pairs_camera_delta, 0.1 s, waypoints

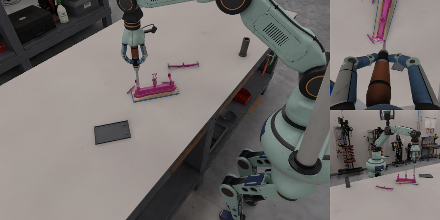R -122 -206 1025, -2 69 73, 1 73 -69, 22, tips 0 -25 145, 15 7 144, -14 6 144. Base. Camera 836, -1 -69 -73

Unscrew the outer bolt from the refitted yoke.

position x=-1 y=-1 z=-1 rotation rx=+0.0 ry=+9.6 rz=+10.3 grip=-14 thumb thumb_x=-1 thumb_y=+30 thumb_z=-17 index index_x=-21 index_y=-17 index_z=-16 middle middle_x=+24 middle_y=-22 middle_z=-22 | base forward=+0 left=+0 turn_left=+0.0
